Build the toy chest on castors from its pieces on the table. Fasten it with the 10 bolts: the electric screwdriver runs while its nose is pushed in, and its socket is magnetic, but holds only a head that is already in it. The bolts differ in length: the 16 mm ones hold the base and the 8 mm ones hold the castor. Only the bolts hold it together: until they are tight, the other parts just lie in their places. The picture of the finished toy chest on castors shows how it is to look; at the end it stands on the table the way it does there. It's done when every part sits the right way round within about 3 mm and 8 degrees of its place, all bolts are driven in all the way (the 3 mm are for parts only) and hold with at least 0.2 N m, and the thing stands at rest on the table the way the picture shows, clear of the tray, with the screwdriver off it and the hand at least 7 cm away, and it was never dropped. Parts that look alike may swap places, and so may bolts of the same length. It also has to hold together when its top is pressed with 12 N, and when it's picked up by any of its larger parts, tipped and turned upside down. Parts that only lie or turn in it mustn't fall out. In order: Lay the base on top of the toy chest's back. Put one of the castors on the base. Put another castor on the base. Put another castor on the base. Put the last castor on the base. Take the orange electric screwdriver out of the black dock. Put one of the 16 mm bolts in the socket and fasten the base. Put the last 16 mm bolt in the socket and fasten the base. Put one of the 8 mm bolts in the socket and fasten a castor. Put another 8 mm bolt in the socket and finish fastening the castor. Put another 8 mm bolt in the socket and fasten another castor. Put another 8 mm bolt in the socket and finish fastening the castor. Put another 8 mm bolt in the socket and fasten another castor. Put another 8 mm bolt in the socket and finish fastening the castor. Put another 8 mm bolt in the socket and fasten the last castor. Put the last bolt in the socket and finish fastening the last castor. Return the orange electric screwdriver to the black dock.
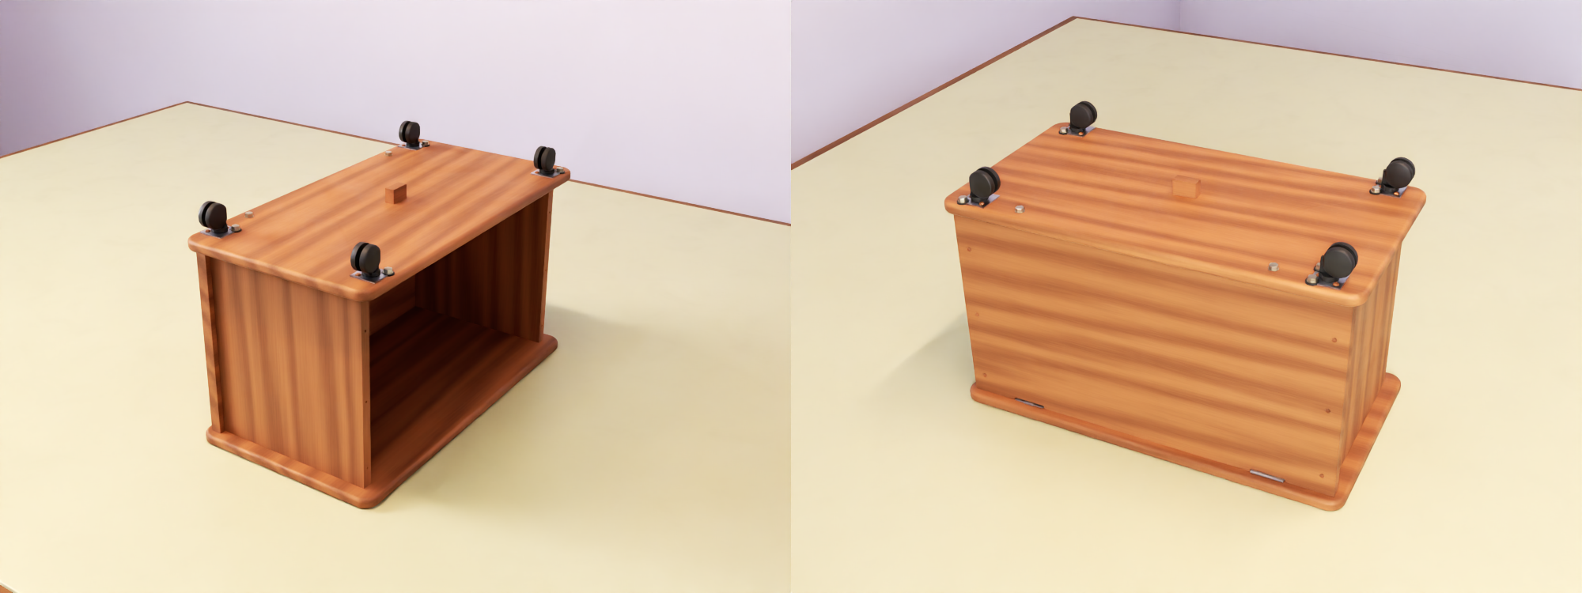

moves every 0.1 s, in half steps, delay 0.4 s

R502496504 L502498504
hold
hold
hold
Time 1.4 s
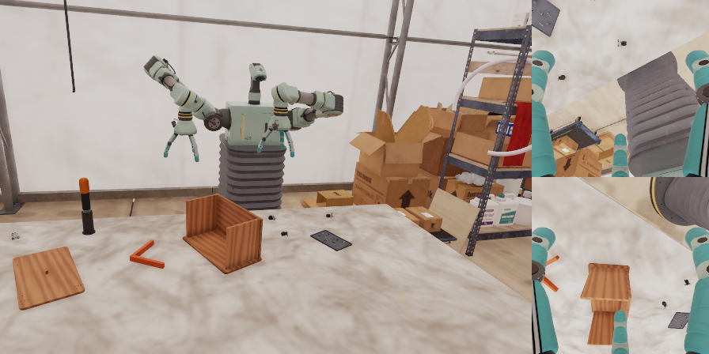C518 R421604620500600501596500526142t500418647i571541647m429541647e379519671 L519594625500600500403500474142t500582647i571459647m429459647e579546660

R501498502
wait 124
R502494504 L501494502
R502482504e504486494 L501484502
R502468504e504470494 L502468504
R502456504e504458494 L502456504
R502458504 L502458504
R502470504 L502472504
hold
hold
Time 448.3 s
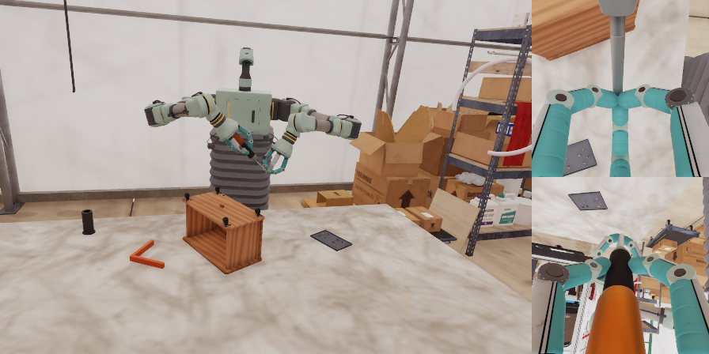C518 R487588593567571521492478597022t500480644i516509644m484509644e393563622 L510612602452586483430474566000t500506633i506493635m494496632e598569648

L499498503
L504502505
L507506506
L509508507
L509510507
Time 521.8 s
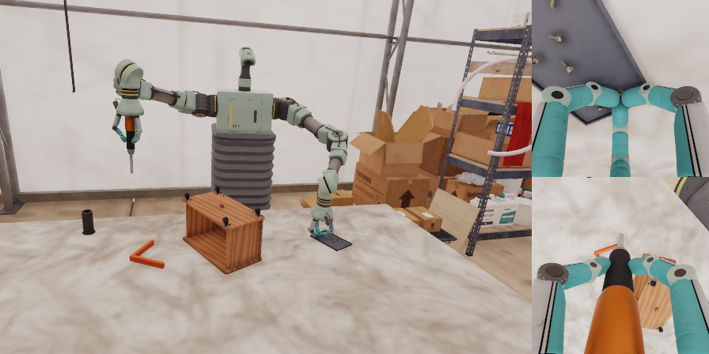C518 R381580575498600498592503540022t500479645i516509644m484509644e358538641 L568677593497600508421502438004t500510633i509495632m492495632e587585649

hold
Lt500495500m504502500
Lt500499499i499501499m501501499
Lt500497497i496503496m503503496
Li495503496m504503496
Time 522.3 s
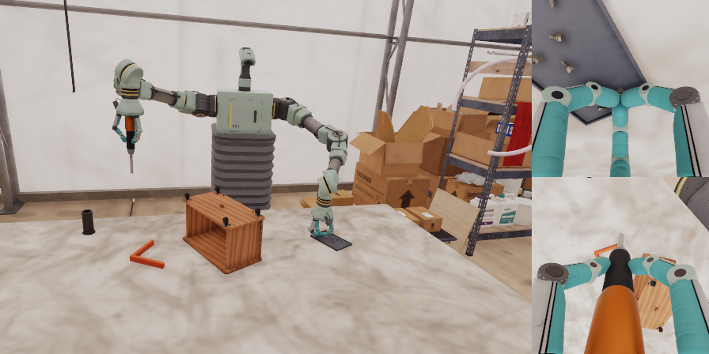C518 R381580575498600498592503540022t500479645i516509644m484509644e358538641 L568677593497600508421502438002t500509633i508495632m493496632e587585649

L501498502t500496497m505503496
hold
hold
L501500502m504503497
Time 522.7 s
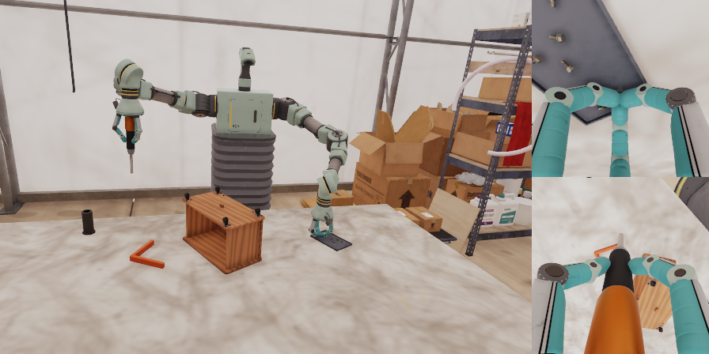C518 R381580575498600498592503540022t500479645i516509644m484509644e358538641 L568677593497600508421502438000t500507633i508496633m494496633e587585649

hold
hold
hold
hold
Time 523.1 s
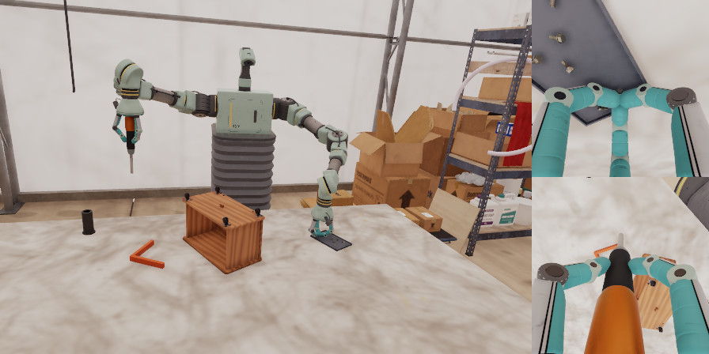C518 R381580575498600498592503540022t500479645i516509644m484509644e358538641 L568677593497600508421502438000t500507633i507496633m494496632e587585649

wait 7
R506494504500498500500 L502498504
R518492506501494497500 L502496504
R535492507504488494500 L502490504
R560488509506480489500 L502480504
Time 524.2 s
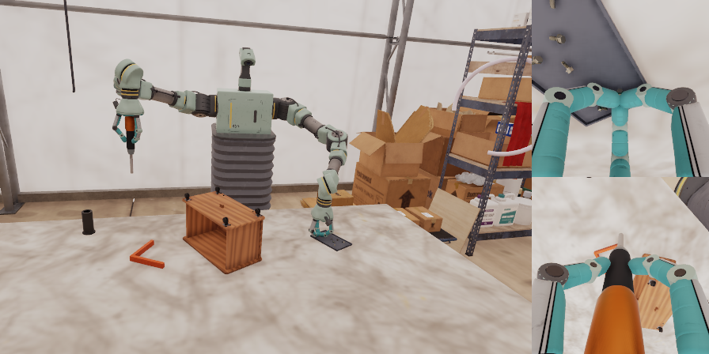C518 R381580575498600498592503540022t500479645i516509644m484509644e358538641 L568677593497600508421502438000t500507632i507495632m494496632e586585649

R587486511506472484500 L500464504499504503500
R610484515509462479500 L492446506496510506500
R629486518509456475500 L480430510492518512500
R637484521507452471500 L465414515484530520500
R642486523507452469500 L450404521479542528500
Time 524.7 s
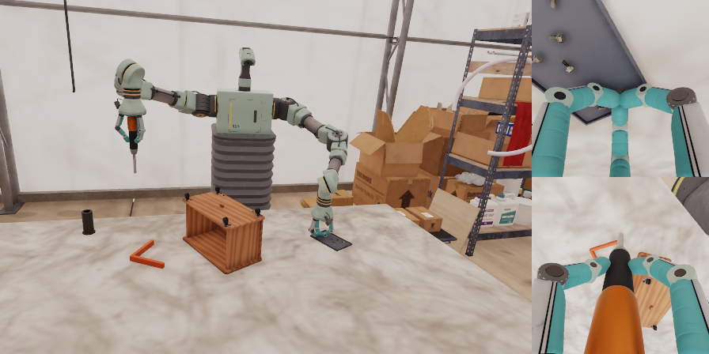C518 R384580575500600499590500544022t500479645i516509644m484509644e359538640 L568676593497600508421502438000t500507633i507496633m494496632e587585649

R643484520506452467500 L437396526471554534500
R643486520504452468500t500527484 L431390531463560537500
R644486518503452466500 L428388535457564537500
R645486520501454465500m533482472 L426388535453564537500
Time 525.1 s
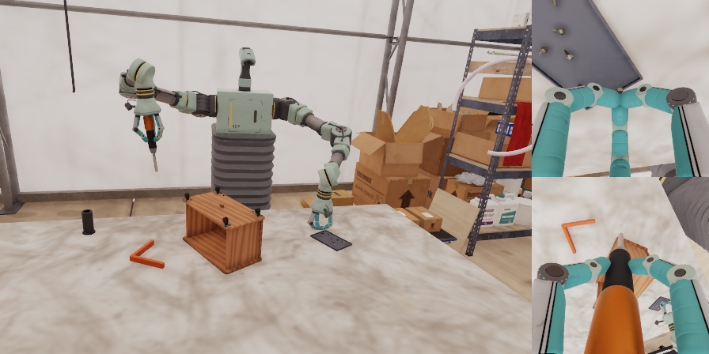C518 R402578577511599505578488561022t500479645i516509644m484509644e363538635 L565668594493600505417497444000t500507633i507496633m494496632e592580652

R643484520498454464500 L425390533449564534500
R643482520497454462500 L426392531445562534500
R640482519495456463500 L426392531441560531500e537492556
R638482520495456461500 L424392532438556528500
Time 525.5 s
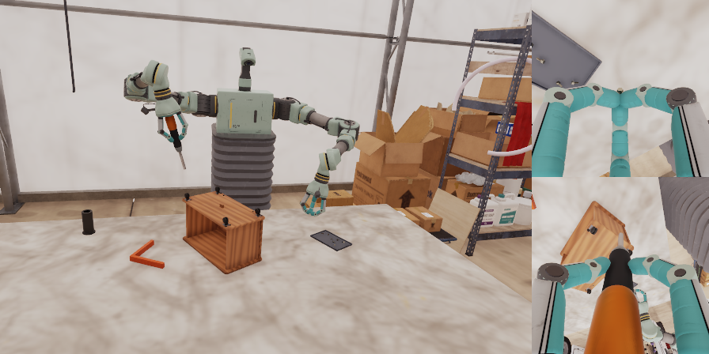C518 R424576580525596513557475578022t500479645i516509644m484509644e370539629 L555652597476597492407474473000t500507633i507496633m494496632e601574661

R640484519493458462500 L423392534435554525500
R640486519490458461500 L423394534434550523500
R642488519489460459500 L429404532439544519500
R640492519488462460500 L437418526446536516500
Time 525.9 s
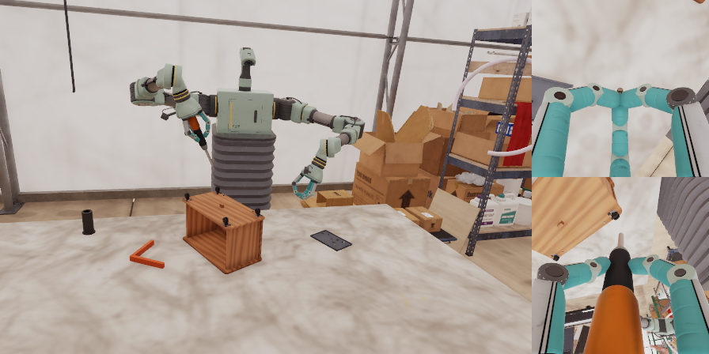C518 R446574583539590520531467589022t500479645i516509644m484509644e379543623 L543636601455587478411457513000t500507633i507496633m494496632e609572671

R634496520488464460500 L452436520457528511500
R623500520487470464500 L467454514469518509500
R611510521490476470500 L480472508
R592520522493484477500m532481472
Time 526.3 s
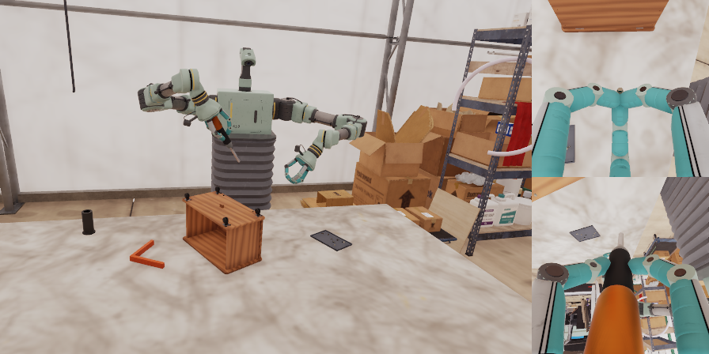C518 R467573586550582526504467594022t500479645i516509644m484509644e389548616 L532620605438571466424458550000t500507633i507496633m494496632e613572679

R570528523496490486500 L493494505496502502500
R549528523
R532524519
R519516514
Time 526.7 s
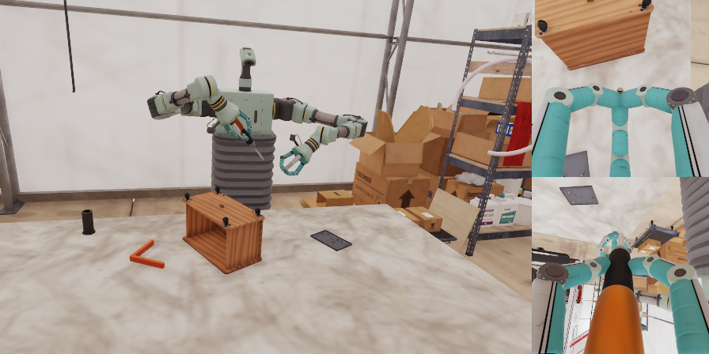C518 R487573589560573532482474595022t500479645i516509644m485509644e400554612 L525611607430560461433466566000t500507633i507496633m494496632e614572682

hold
R502502506
hold
hold
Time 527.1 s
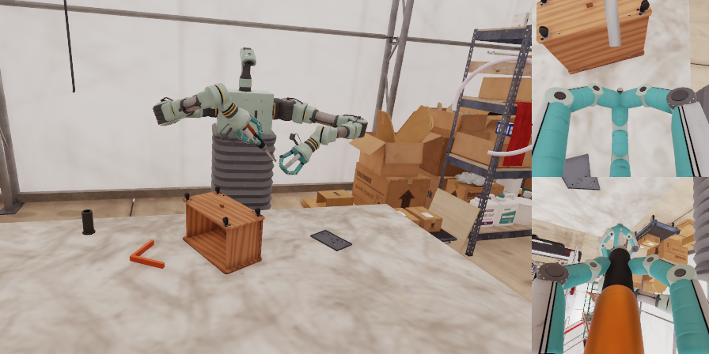C518 R497577592563570533476476594022t500479645i516509644m484509644e405559611 L525611607430559461434466567000t500507633i507496633m494496632e614573682

hold
hold
hold
hold
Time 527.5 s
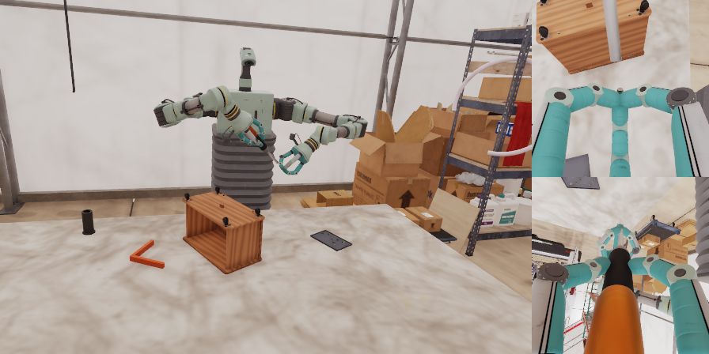C518 R499579593563570533476476594022t500479645i516509644m484509644e406560610 L525611607430559461434466568000t500507633i507496633m494496632e614573682

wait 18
Rt500528483m532482473
R500500504
R505506507497500499500
R511514511
R515518515
R515518515
R512516514
R509510511
R506506508
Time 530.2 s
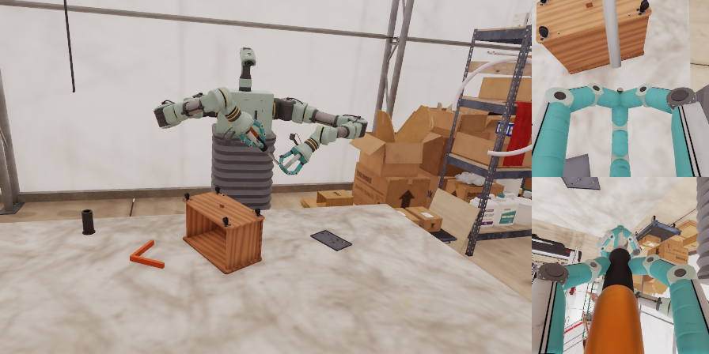C518 R500580593563570533476477594022t500479644i516509644m485509644e406561610 L525611607430559461434466568000t500507633i507496633m494496632e614573682

R505504507
R503502507 L497494503
R502502506
R502502506
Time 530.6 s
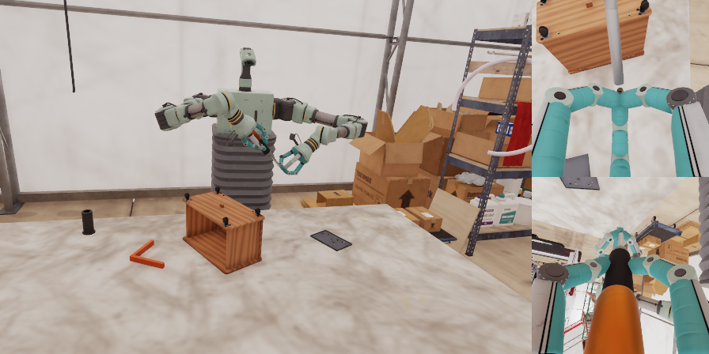C518 R502583595563570533476477595022t500479644i516509644m485509644e407563610 L525611607430559461434466568000t500507633i507496633m494496632e614573682

R502502506
R503504507
R503504507 L496496502
R505506507
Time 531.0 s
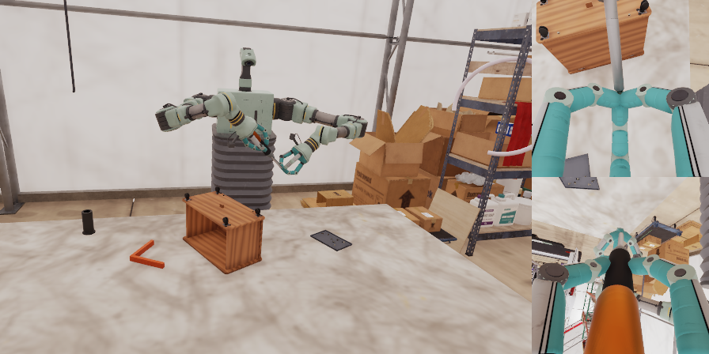C518 R503584596563570533476478595022t500479644i516509644m484509644e407564610 L525611607430559461434466567000t500507632i507495633m494496632e614573682

R506506508
R506506508
R506506508
R506506508
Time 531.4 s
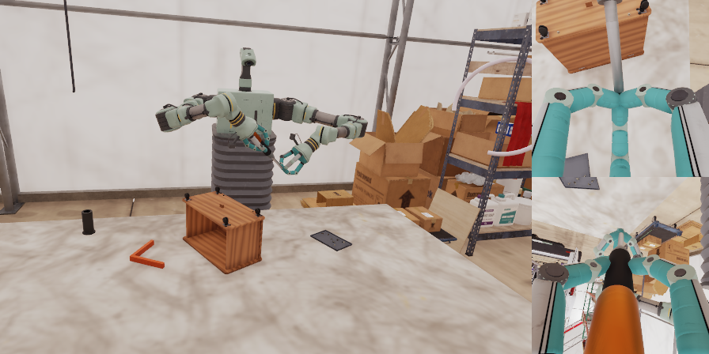C518 R504585596564570533476478595022t500479644i516509644m484509644e408565610 L525611607430559461434466567000t500507632i507495632m494496632e614573682

R506506508
hold
hold
hold
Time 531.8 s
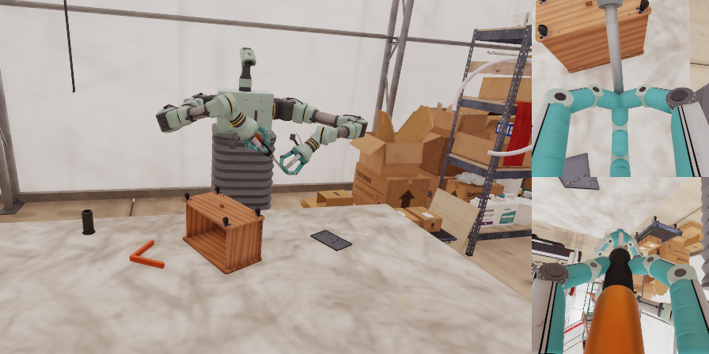C518 R504585596564570532476478595022t500479644i516509644m485509644e408565610 L525611608430559461434466567000t500507632i506494632m494496632e614573682

hold
Li497505498
hold
hold
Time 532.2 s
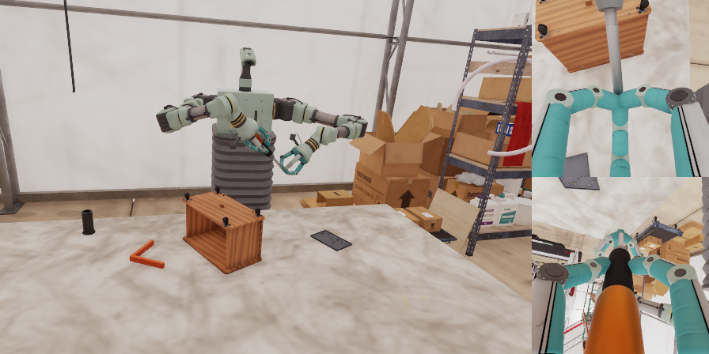C518 R505586596564570532477478595022t500479644i516509644m485509644e408565610 L525611608430560461434466567000t500506632i505494632m494496632e614573682

Re504488498 Li498505497
hold
R502502506 L493490499502500495500
L493488499504500488500
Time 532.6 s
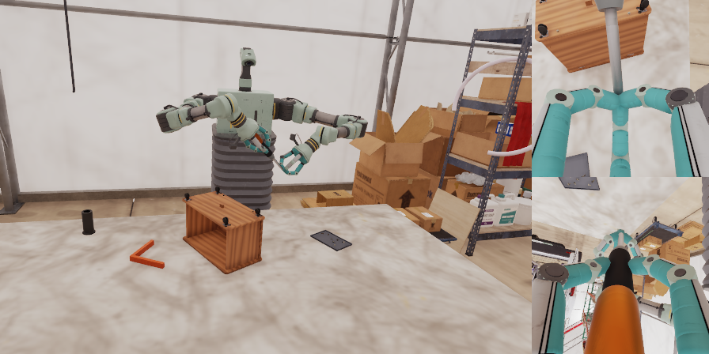C518 R505586596564570532477478595022t500479644i516509644m485509644e408565610 L525611608430560461434466567000t500507633i505494632m494497632e614573682

L493488499507502480500
L493490499506504474500i497504497
R500502506 L493490499498510479500m505503497
L495492498486516488500t500496498i496505497m506503497
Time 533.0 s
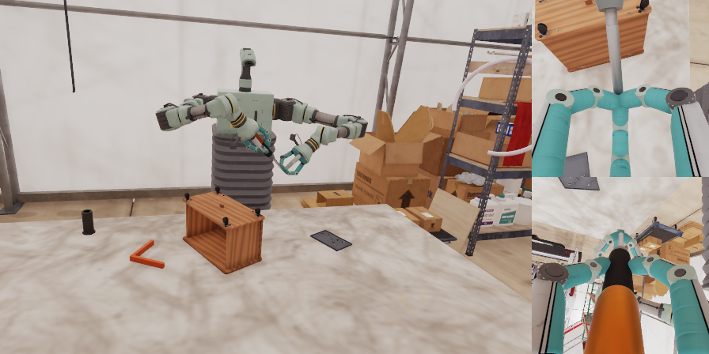C518 R505586596563570532477478595022t500479644i516509644m485509644e408564610 L525611608430560461434466567000t500506632i505494632m494497632e614573682

L497492497478520505500t500496497i496505496m507504496
L497494497475520517500t500495497i495506495
L495496498477512529500t500495496i494506494m508504494
L495496498483502537500m509504494
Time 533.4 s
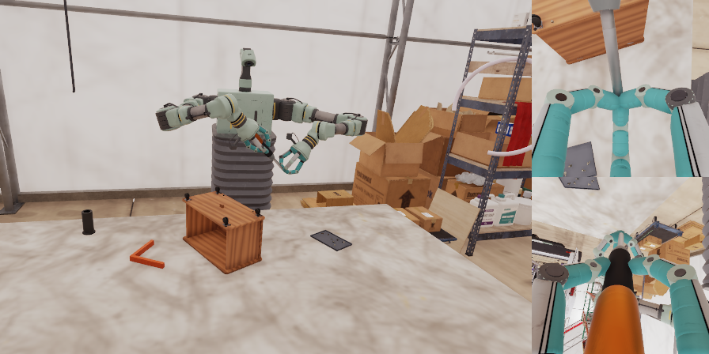C518 R505586596564570532477478595022t500479644i516509644m485509644e408564610 L525611608437569465432472568000t500506632i505494632m493497632e613570678

L494496500495492539500t500496497i496505496m507503496
L494494500505482537500t500498498i499504497m505502497
L494492500515476526500
L493492503524474516500m505502498
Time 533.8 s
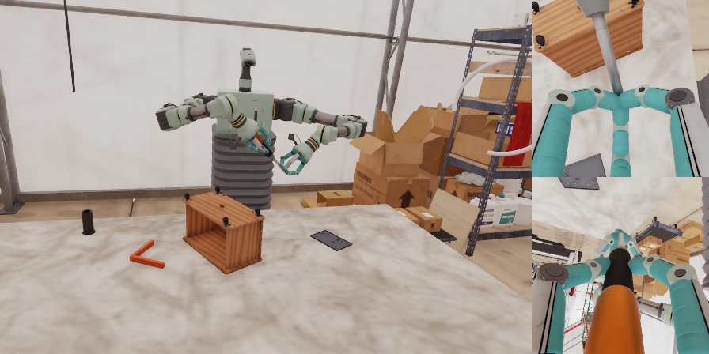C518 R505586596564570532477478595022t500479644i516509644m485509644e408564610 L525612607428560464441475577000t500506632i504495632m493497632e614572681

L493490503529476501500
L493488503530480488500
L492488501527486476500
L494486500520494466500
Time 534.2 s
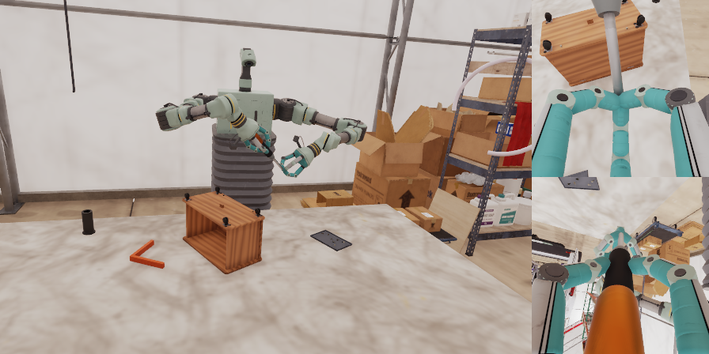C518 R505586596564570532477478595022t500479644i516509644m485509644e408564610 L525612607422548459440463571000t500506632i504495632m494497631e615578686

L495486498509504464500
L497486497499514466500
L497488497490518480500
L495492498483516496500
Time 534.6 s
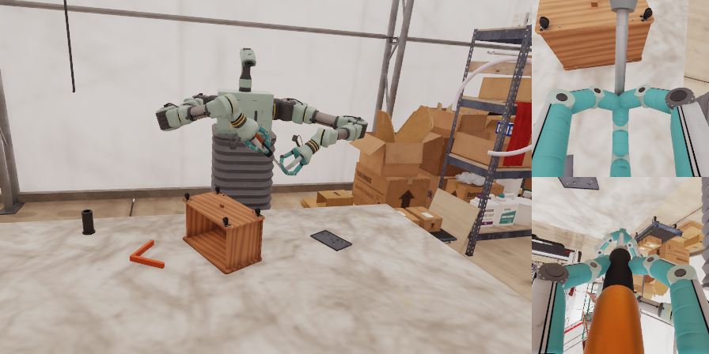C518 R505586597563570532476478595022t500479644i516509644m485509644e408564610 L525612608429558460431456558000t500506632i504495632m494497632e615574684

L495494498483512511500
L496494500484506518500
L496492500487504516500
hold
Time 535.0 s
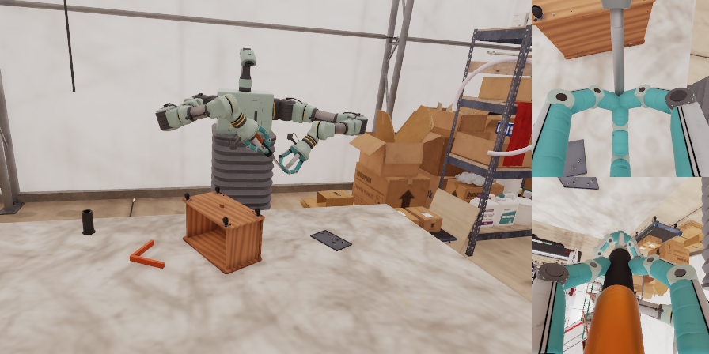C518 R505586596564570533476478595022t500479644i516509644m485509644e408564610 L525611608437569464429467562000t500506632i505495632m494497632e613569678

L493492499
L493492499497500503500
hold
hold
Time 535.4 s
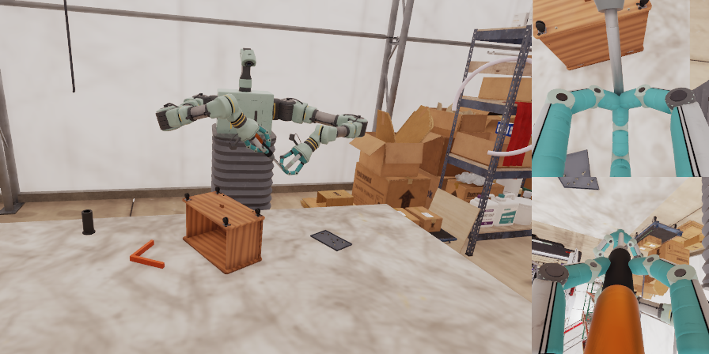C518 R505586597564570532476478595022t500479644i516509644m485509644e408564610 L525612608431561462434467567000t500506632i505495632m494497632e614572681

Le488556498
hold
L498494501
L501498502
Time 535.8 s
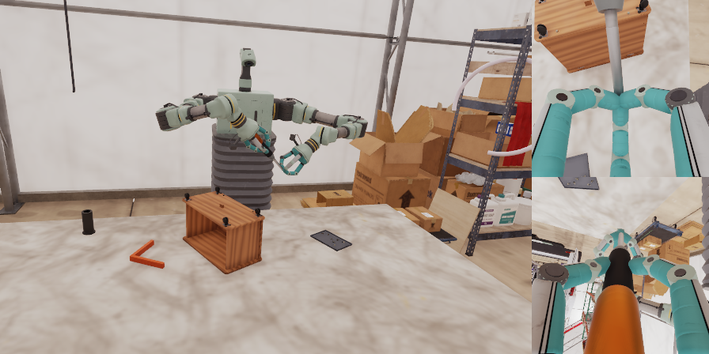C518 R505586596564570532476478595022t500479644i516509644m485509644e408564610 L525612608429559461434466567000t500506632i505495632m494497632e614573682

L504504505
L507508506
L509508507
Ri468480473 L510510509
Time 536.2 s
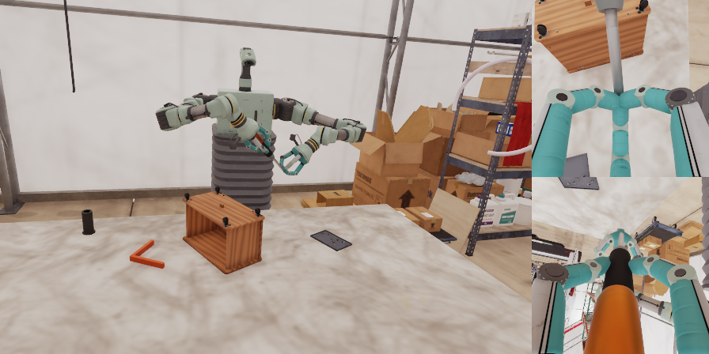C518 R505586596564570532476478595022t500479644i516509644m485509644e408563610 L525612608429559461435466567000t500506632i505495632m494497632e613579683

L515516511
L519522514
L521522515i497503497m504502497
L517520515t500496498i496503497m505502497
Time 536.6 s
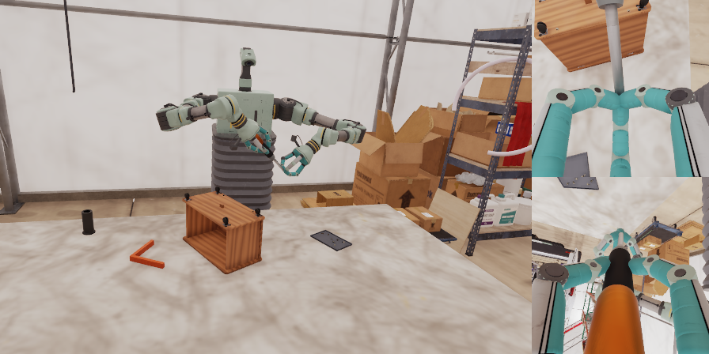C518 R505587597563570533476477595022t500479645i516509644m485509644e408564610 L527613608429559461435466568000t500506632i505496632m494497632e614580685

L513514510t500496497i495504496m506503496
Lt500495497
Li494505495m507504495
Lt500494496i493505494m508504494
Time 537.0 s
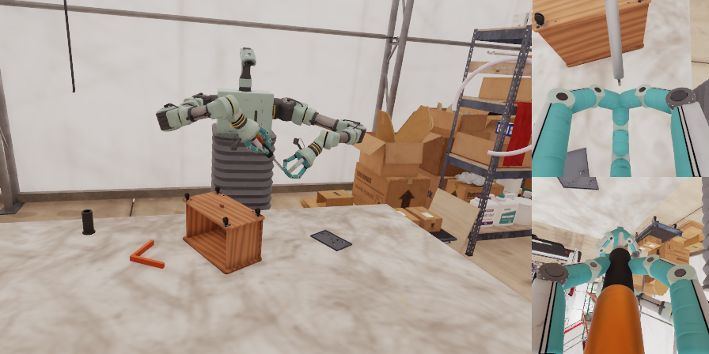C518 R505587597563570533476477595022t500479644i516509644m485509644e408564610 L530616610429559461435466568000t500506632i505496632m494497632e615581688

Lt500493495m509505493
Li492506493
Lt500492495i491506492m510505492e494522496
Lt500492494i491507491m511506491
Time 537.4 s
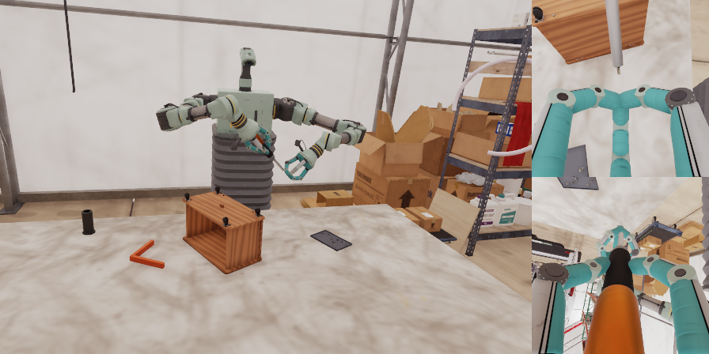C518 R505587597563570533476477595022t500479644i516509644m485509644e408564610 L531618610429559461435466568000t500506632i505496632m495497632e615581690

Li490507491m512506491
Lt500491493i489508490m512507490
Lm513507489
Lt500490493i488508489
Lt500490492i487509488m514508488
Lt500489491i487509487m515508487
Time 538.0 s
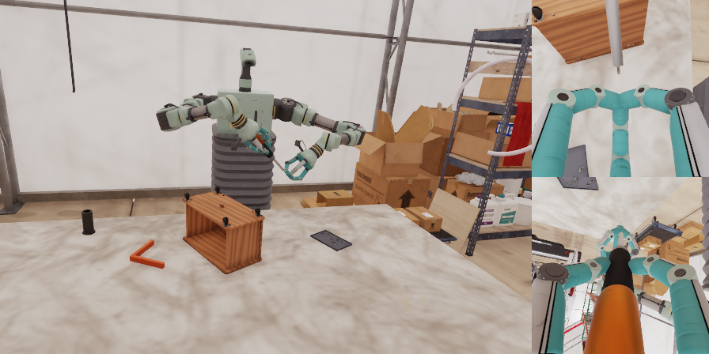C518 R505587597563570533476477595022t500479644i516509644m485509644e408564610 L531618611429559461435466568000t500505632i504496632m495497632e615583690

Li486509486m515509486
Lt500488491i485510486m516509486
Lt500488490i485510485m517509485
Lt500487489i484510484m517510484
Lt500486489i484511483m518510483
Li483511483
Lt500486488i483511482m519511482
Lt500485488i482512481m520511481
Lt500485487i481512480m520512480
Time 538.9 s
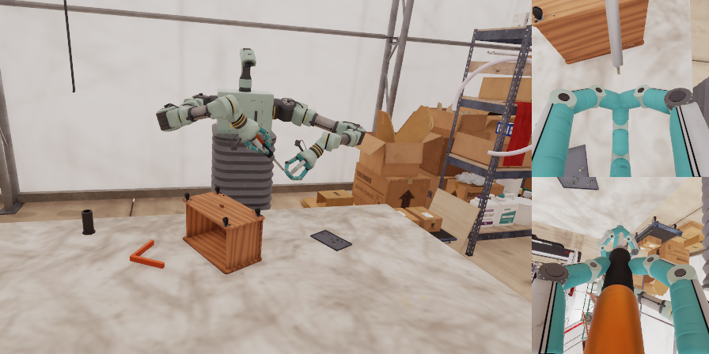C518 R505587597563570533476477595022t500479644i516509644m485509644e408564610 L531618611429559461435466568000t500505632i504496632m495497632e615583690

Lt500484486i481513479m521512479
Li480513478m521512478
Lt500483485m522512477
Li479513477m522513477
Lm522513476
hold
Lm522513477
Lt500482484i479514476m523513476
Lm523513475
Lm522513476
Lt500483485i480513477m522512477
Ri468479473
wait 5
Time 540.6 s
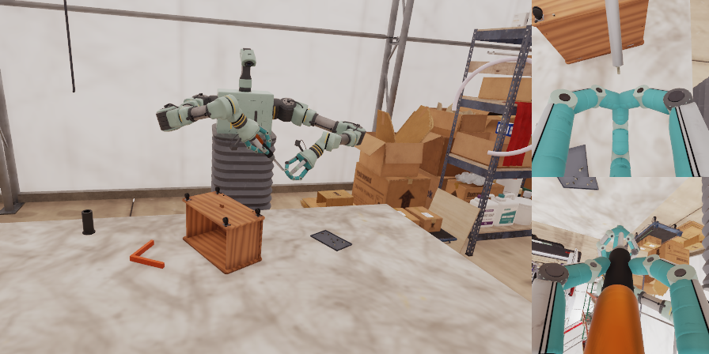C518 R505587597563570533476477595022t500479645i516509644m485509644e408564610 L531618611429559461435466568000t500504633i504496633m495497633e615583690

hold
Rm532482474
hold
hold
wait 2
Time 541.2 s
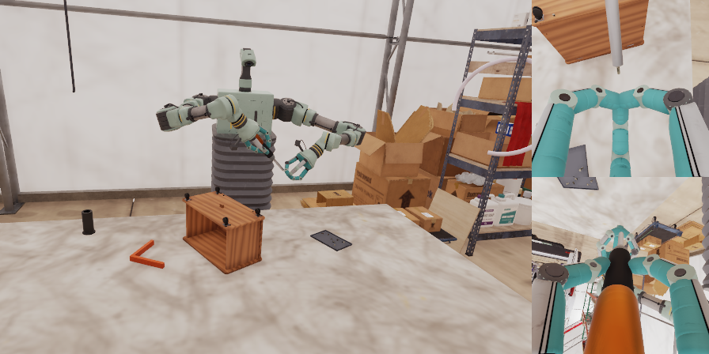C518 R505587597563570533476477595022t500479645i516509644m485509644e408564610 L531618611429559461435466568000t500504633i504496633m495497633e615583690

Rm531482474
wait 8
Ri468480472
hold
hold
hold
hold
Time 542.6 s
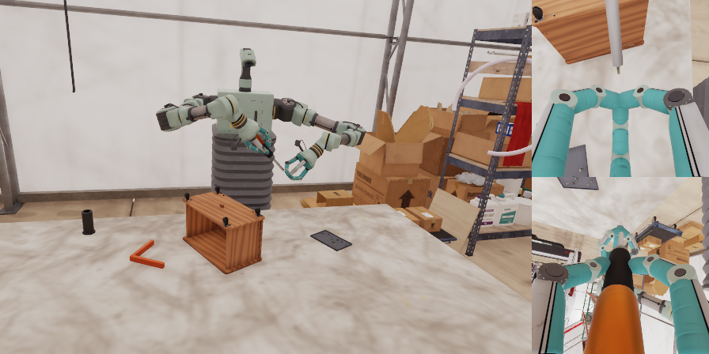C518 R505587597563570533476477595022t500479645i516509644m485509644e408564610 L531618611429559461435466568000t500504633i504496633m495497633e615583690

hold
B500500503
Rm531481474 B500500512
L497496503 B500501525
B500502539
B500502550
B501502561
B501503570
B501503577
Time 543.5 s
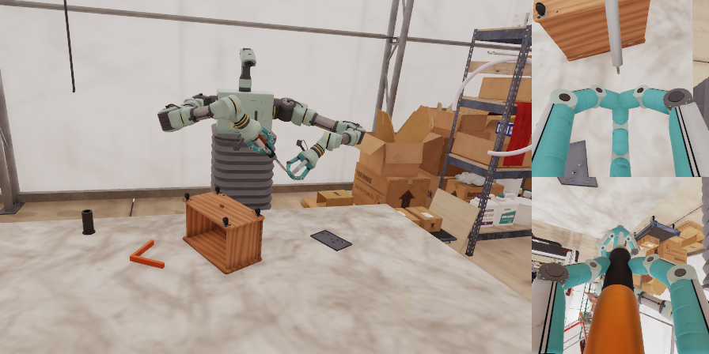C518 R509587598562570535473477594022t500479645i516509644m485509644e411564608 L534618612431559459432466566000t500504633i504496633m495497633e616583694

B500503581
B500503584
B500504584
B501504582
